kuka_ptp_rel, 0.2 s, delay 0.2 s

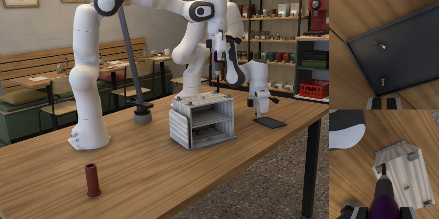R joints 49 10 4 101 -1 69 5, 431 129 1130, 0 1 -100, 75 -66 0, 36. L joints 9 21 -7 145 11 14 -139, 509 363 801, 0 0 -100, 76 -65 0, 6. Camera 1325 -1063 1343, -70 65 -30, 69 72 -6

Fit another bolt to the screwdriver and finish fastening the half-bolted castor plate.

R: PTP_REL {A1 -0.04, A2 -0.21, A3 0.04, A4 -0.64, A5 0.01, A6 0.85, A7 0.00}
R: GRIP(26.7)
L: PTP_REL {A1 -5.83, A2 1.06, A3 4.34, A4 -2.95, A5 3.97, A6 6.21, A7 -5.13}
L: GRIP(8.1)
